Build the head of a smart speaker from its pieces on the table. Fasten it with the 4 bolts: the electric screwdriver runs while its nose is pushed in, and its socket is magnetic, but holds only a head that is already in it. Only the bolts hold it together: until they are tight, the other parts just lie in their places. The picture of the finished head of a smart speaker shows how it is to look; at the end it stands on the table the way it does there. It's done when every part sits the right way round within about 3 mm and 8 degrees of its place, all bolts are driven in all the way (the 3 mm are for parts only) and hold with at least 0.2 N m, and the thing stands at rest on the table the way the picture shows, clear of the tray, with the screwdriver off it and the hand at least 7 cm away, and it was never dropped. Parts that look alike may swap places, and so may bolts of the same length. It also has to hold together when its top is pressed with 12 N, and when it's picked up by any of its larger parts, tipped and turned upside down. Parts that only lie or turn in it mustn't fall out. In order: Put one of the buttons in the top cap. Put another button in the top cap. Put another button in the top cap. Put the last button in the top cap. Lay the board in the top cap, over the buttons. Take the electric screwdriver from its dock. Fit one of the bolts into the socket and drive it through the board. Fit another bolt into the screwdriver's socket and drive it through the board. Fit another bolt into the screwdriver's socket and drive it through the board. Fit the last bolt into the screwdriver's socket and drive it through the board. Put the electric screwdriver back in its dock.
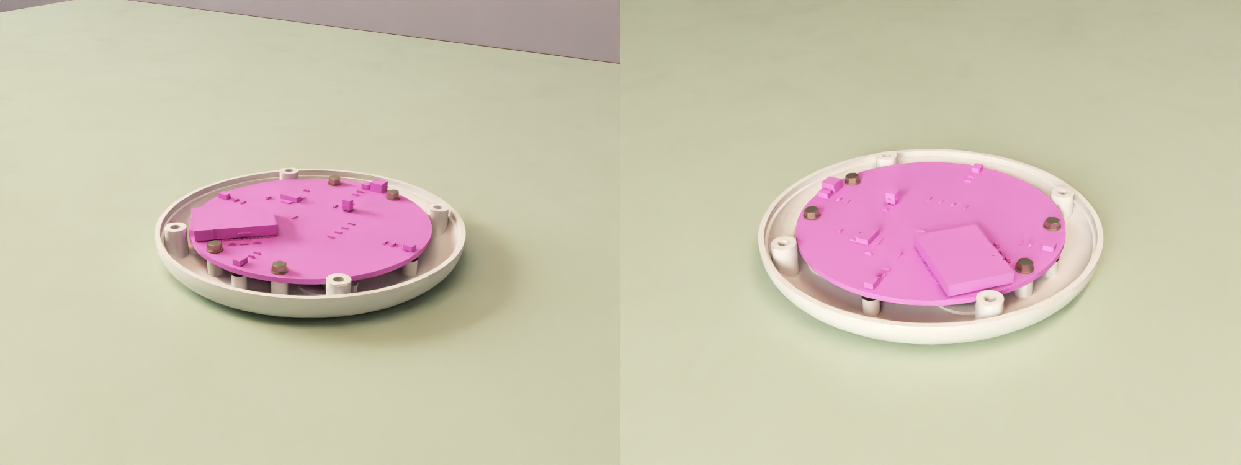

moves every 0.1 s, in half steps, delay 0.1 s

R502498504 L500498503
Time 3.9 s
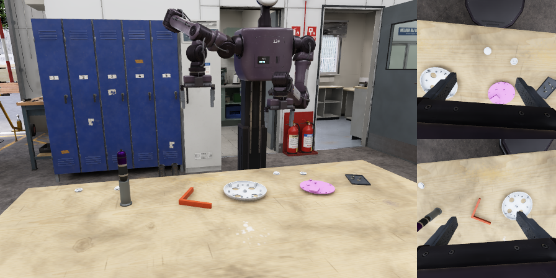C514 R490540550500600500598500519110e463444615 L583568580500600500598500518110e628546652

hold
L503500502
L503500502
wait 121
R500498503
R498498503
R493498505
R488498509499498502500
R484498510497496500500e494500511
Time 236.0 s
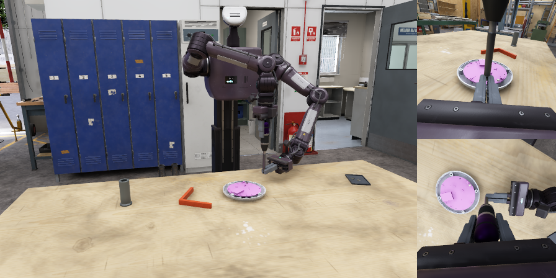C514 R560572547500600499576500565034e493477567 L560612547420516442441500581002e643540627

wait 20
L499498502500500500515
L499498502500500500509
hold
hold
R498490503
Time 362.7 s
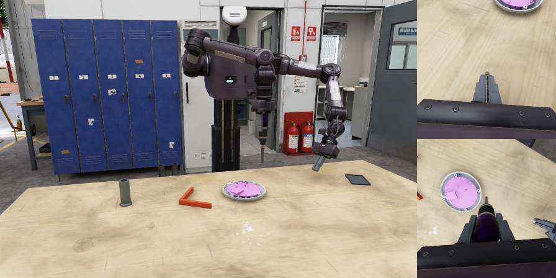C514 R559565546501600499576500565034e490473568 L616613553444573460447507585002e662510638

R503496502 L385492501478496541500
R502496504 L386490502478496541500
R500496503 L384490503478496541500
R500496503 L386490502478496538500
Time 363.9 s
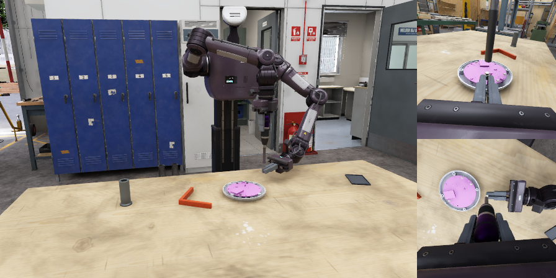C514 R560565546501600499576500565034e492472568 L560611546420516442442500581002e644542631

L498498503
hold
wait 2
L499498502
hold
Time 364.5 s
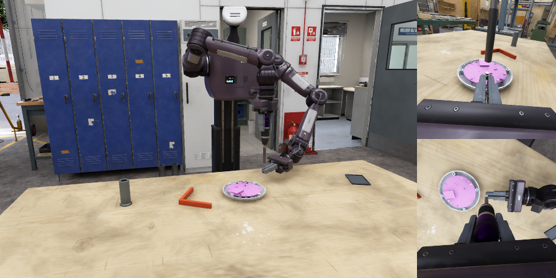C514 R561565546501600499576500565034e492472568 L560611546420516442442500581002e644542631

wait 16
R498498503
R498506503
R498516503
R498518503
R498514503
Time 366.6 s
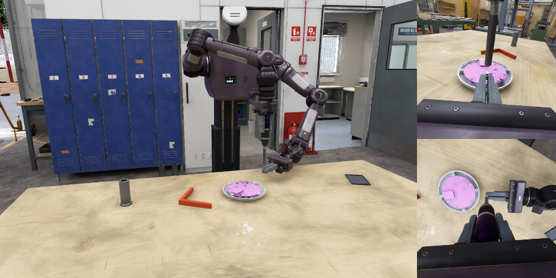C514 R561567547501600499576500565034e492474568 L560611546420516442442500581002e644542631

R498508503 L499496502
R498504503
R496502502
R496500502
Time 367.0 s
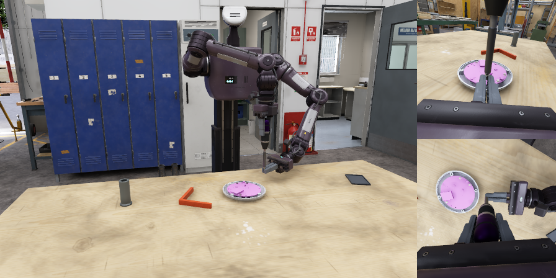C514 R561570547501600499576500565034e493475568 L560611546420516442442500581002e644542631

R496500502
hold
hold
hold
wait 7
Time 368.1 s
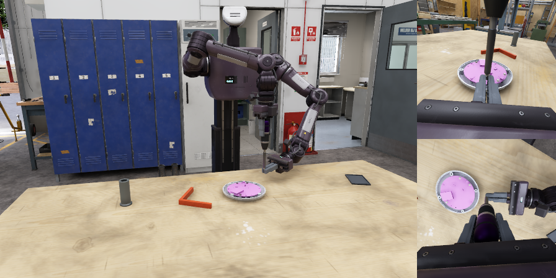C514 R561570547501600499576500565034e493475567 L560611546420516442442500581002e644542631

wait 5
R498504503
R498508503
R499510502
R497510500 L497494500
hold
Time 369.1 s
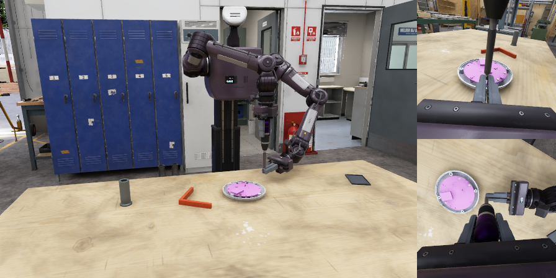C514 R561571547501600499576500565034e493476567 L560611546420517442442500581003e644542631

hold
R496498502
R496492502
hold
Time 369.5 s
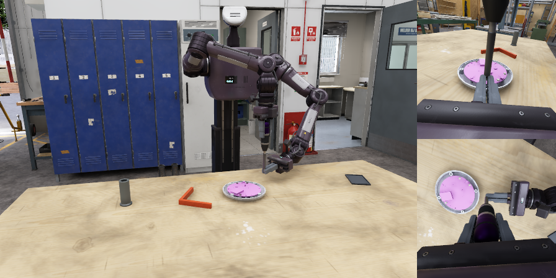C514 R561572546501600499576500565034e493476567 L560611546420517443442500581002e644542631

hold
hold
hold
hold
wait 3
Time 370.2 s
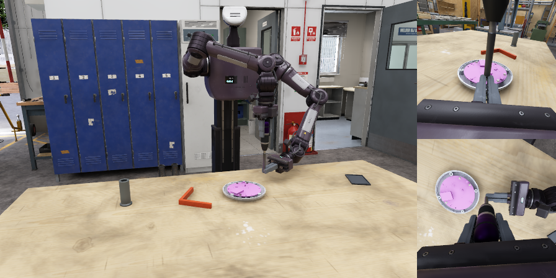C514 R561571546501600499576500565034e493476567 L560611546420516442442500581002e644542631

hold
hold
hold
hold
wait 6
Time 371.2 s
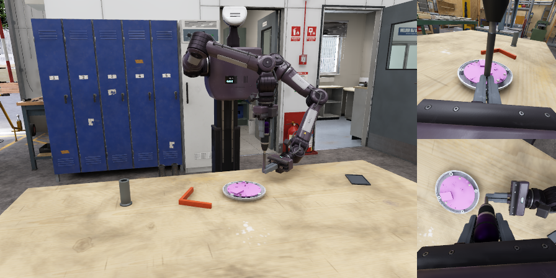C514 R561571546501600499576500565034e493476567 L560611546420516442442500581002e644542631

hold
hold
hold
hold
hold
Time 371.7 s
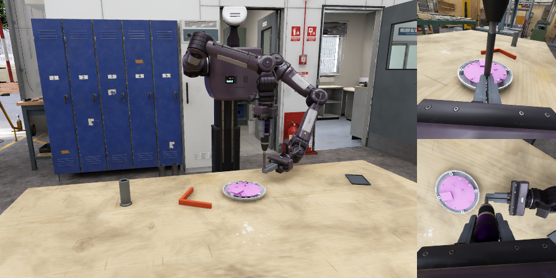C514 R561571546501600499576500565034e493476567 L560611546420516442442500581002e644542631

hold
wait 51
L499498502500500500515
L499498502500500500510
hold
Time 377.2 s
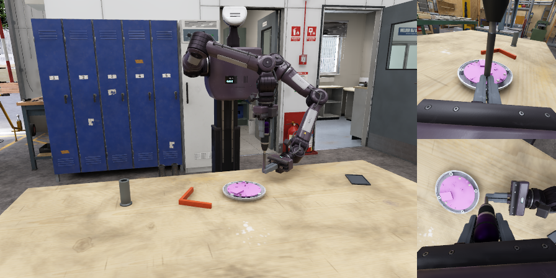C514 R561571546501600499576500565034e493476567 L560611546420516443442500581002e644542631

hold
hold
R498496503
R498492503
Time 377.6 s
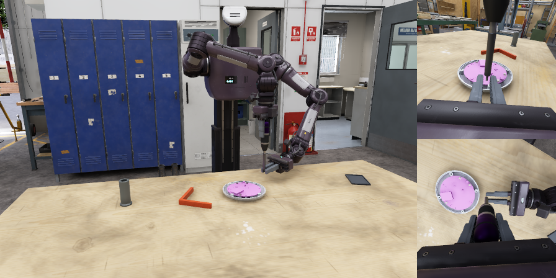C514 R561572546501600499576500565034e493476567 L560611546420516442442500581012e644542631

R498484503
R495476496 L493500499501500498500
R488476483 L485502493502500494503
R476482466 L471504482507500488497
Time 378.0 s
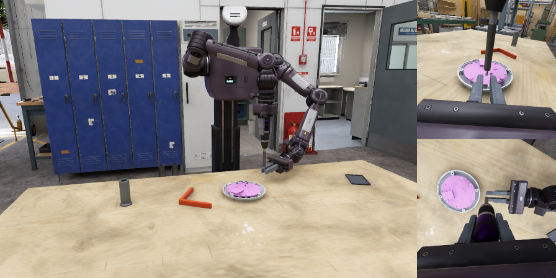C514 R560568546501600499576500565034e492475568 L560611546420517443442500581012e644542631

R462490445500498500500e492494501 L452508470517500478500e484480452
R453498427 L437512458523500470485
R451500420 L427518450526500464500
R452506422 L430522453524500463500
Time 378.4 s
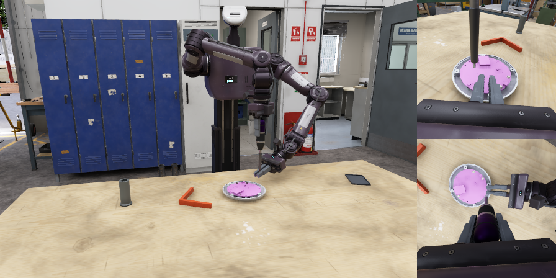C514 R552567532501600500576500565034e490474567 L549614538425538446442499581001e641538622

R454510423 L440520460518500471500
R458520437 L455520473511500483500
R472534461 L474514485506500492500
R486540482 L488506493
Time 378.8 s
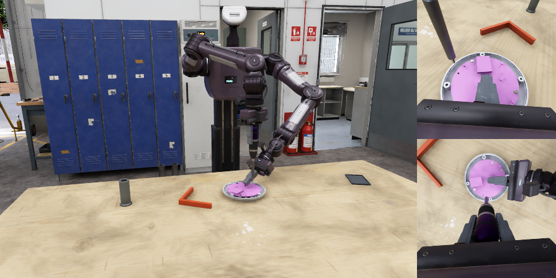C514 R543572516501600500576499565034e490478566 L537619529433557452442500581000e629536609

R495532496e517522498 L492502497
R499518502 L494502501
R499506504
hold
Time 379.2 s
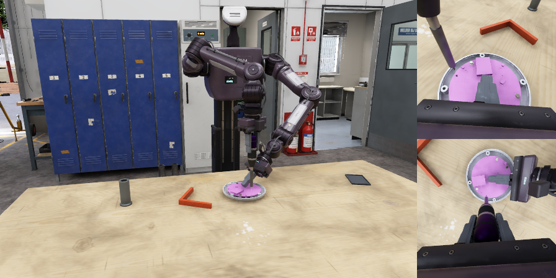C514 R542578514501600499576500565034e491482566 L535620528434558452442500581000e626537607

hold
hold
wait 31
R498504503 L499504502
R499512504 L499508502
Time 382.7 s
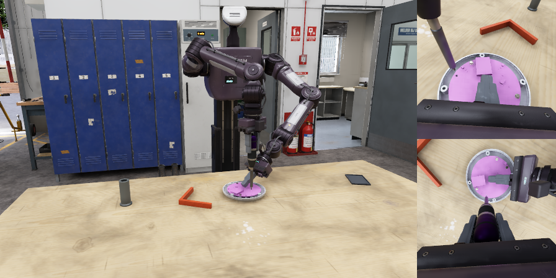C514 R542579514501600499576500565034e491482566 L535620528434558452442500581000e626537607

R498514503 L500510503
R497512500 L500510503
R499508502 L500508503
R499506504 L502510504
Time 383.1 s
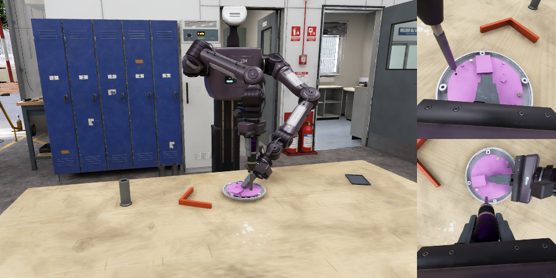C514 R542582514501600499576500565034e492484565 L535622528433557452442500581000e625538607

R499504502
R499504502
R499504502
R499502502
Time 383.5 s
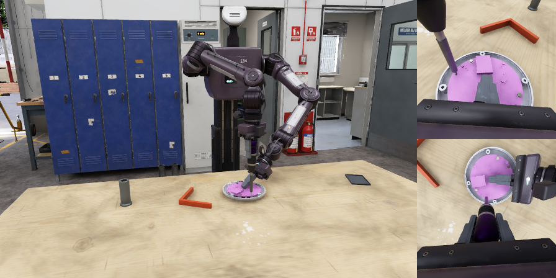C514 R542584514501600499576500565034e492486565 L535622528433557452442500581000e625538607

hold
hold
R498496503
hold
hold
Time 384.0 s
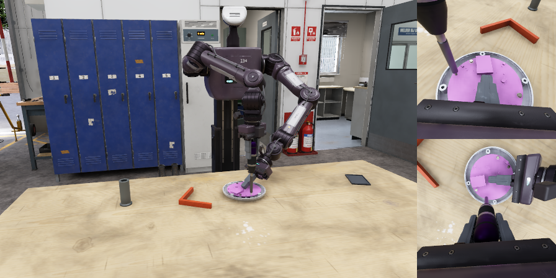C514 R542585514501600499576500565034e492486565 L535622528433556452442500581000e625538607

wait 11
R499502502
R499506502
R500508503
R499506502
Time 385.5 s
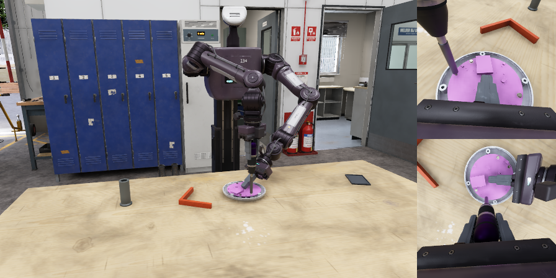C514 R542586514501600499576500565034e493487565 L535622528433556452442500581000e625538607

R498504503
hold
hold
R498506503
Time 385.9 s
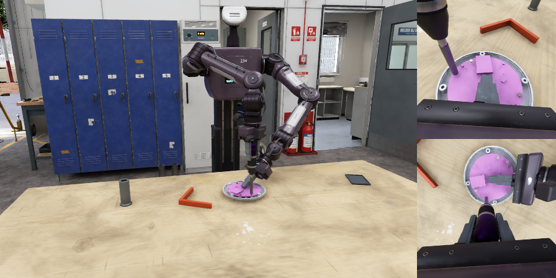C514 R542586514501600499576500565034e493487565 L535622528433557452442500581000e625539607

hold
R499506502
hold
Re503518500
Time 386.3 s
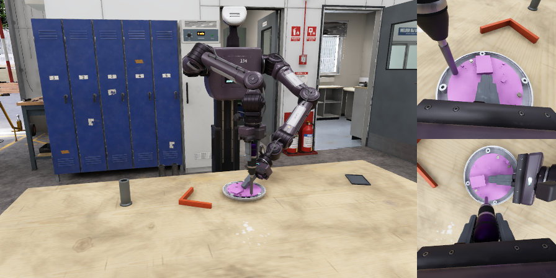C514 R542586514501600500576500565034e493488565 L535622528433556452442500581000e625539607

R496506502 Le492500497
R496508502
hold
hold
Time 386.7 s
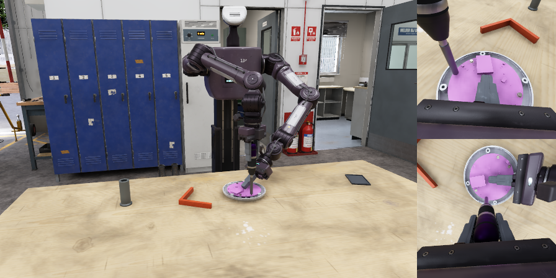C514 R542587514501600500576499565034e493488565 L535622528433556452442500581000e625538607

R499506502
R499508502
hold
R498508503
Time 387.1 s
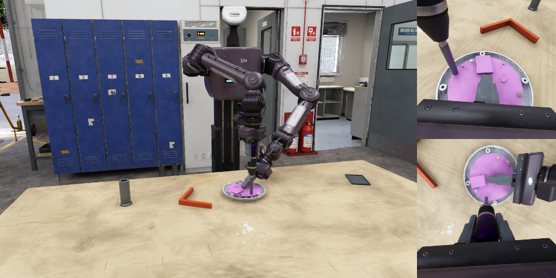C514 R542587514501600500576500565034e493489565 L535622528433556452442500581000e625538607

R498508503
R499510502
hold
hold
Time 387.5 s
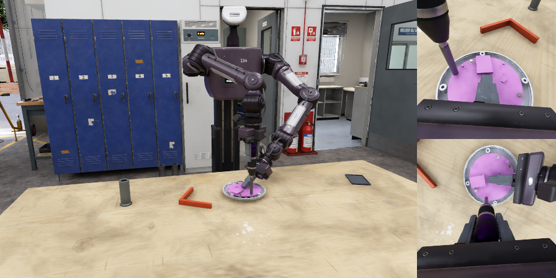C514 R542587514501600500576500565034e493489565 L535622528433557452442500581000e625538607

hold
R498508503
hold
R498508503
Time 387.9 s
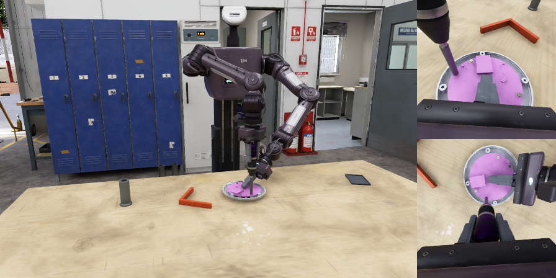C514 R542587514501600500576500565034e493489565 L535622528433556452442500581000e625538607

R499510502
hold
R498510503
hold
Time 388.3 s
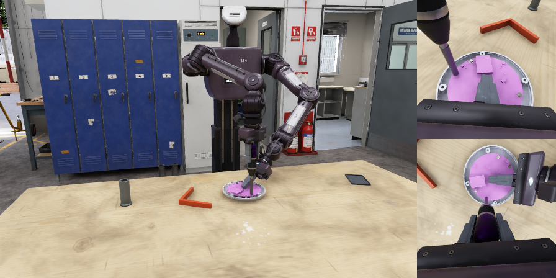C514 R542588514501600500576500565034e493489565 L535622528433557452442500581000e625538607

hold
R498510503
hold
hold
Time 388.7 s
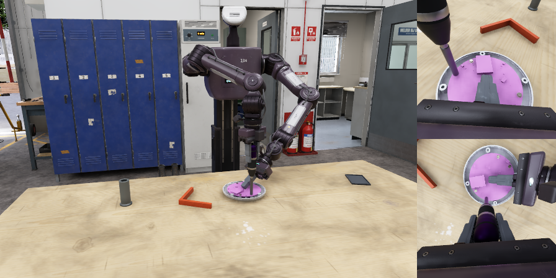C514 R542588514501600500576500565034e493489565 L535622528433557452442500581000e625538607

hold
hold
hold
hold
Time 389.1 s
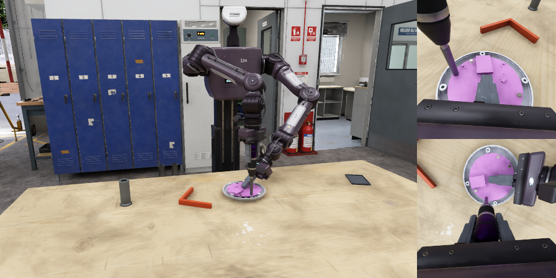C514 R542588514501600500575500566034e493489565 L535622528433557452442500581000e625538607

hold
hold
hold
hold
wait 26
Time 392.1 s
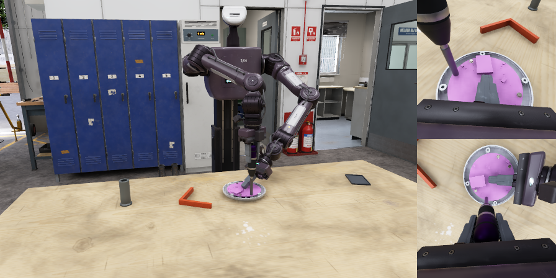C514 R542588514501600500576500565034e493489565 L535622528433557452442500581000e625538607

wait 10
R498504503
R498496503
R498486503
R498476503
R496456502 L502506507
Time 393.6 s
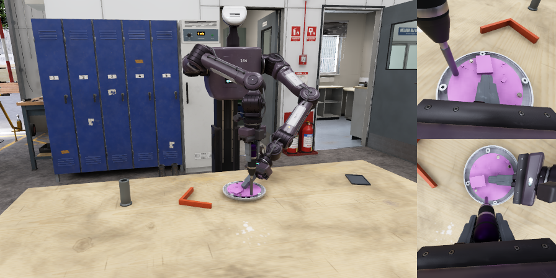C514 R542587514501600499576500566034e492488565 L535622528433556452442500581000e625538607

R493440505 L503496510
R479436507 L509480512
R449442500 L520458516
R420456498 L537444527500500500514
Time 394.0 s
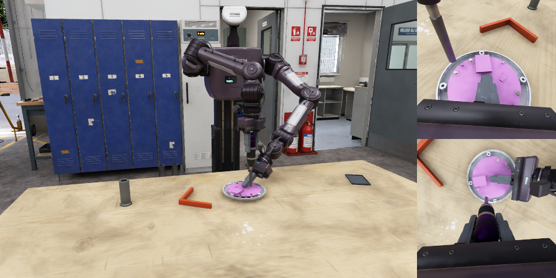C514 R540576514501600499576500566034e488482565 L536620529433557452442500581000e627537607

R404472499 L554434538
R398484501e430484508 L563424542500500500526
R396490500 L565420546
R397490495 L563424549500500500528
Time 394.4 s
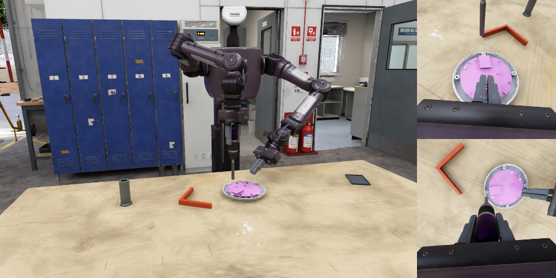C514 R518570513501600499576500566034e467476568 L549604538434558452441500581016e647525617

R397488495 L558434546
R394488498e445492518 L544448535500502500503
R394488498 L522470520
R394488498 L508488509
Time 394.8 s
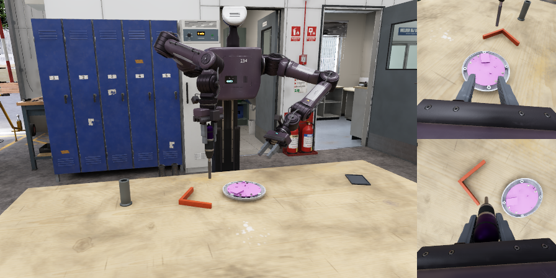C514 R498568512501600499576500566034e456474571 L560592546434558452441500581040e655518626

R394488498 L503496505
R396486500e461496523 L503496505
R398488501 L503494505
R398488501e465512518 L505494507
